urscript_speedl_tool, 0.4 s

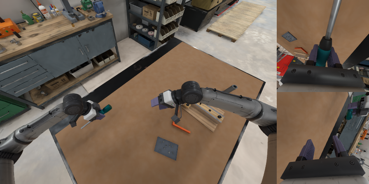R 101 461 190, -66 75 0, -75 -66 -1, 56. L -225 546 161, 37 93 1, -47 19 86, 29. Base. Head 0 60. Camera 749, 0 87 50, 100 0 0

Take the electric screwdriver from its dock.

speedl(in_tool([-0.006, 0.037, 0.055, -0.13, 0.01, 0.01]), a=5) # right
rq_move(104) # right
speedl(in_tool([-0.180, -0.073, 0.081, 0.15, -0.34, 0.50]), a=5) # left
rq_move(255) # left
set_base([0.000, 0.000, 0.000])
set_head([0.00, 0.00])
